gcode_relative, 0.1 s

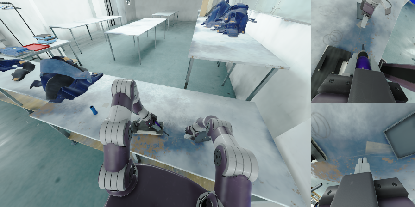R 505 -95 48, -7 28 -96, 5 -96 -28, 2. L 434 136 205, 8 -63 -78, -93 -33 18, 37. Base. Camera 21 26 890, 67 22 -71, 31 -95 0

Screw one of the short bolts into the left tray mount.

T1 G91 G1 X-5.2 Y8.6 Z0.3 A1.0 B3.2 C-7.1 S0.0
T2 G91 G1 X0.2 Y-0.8 Z-0.3 A0.0 B0.0 C0.0 S0.0
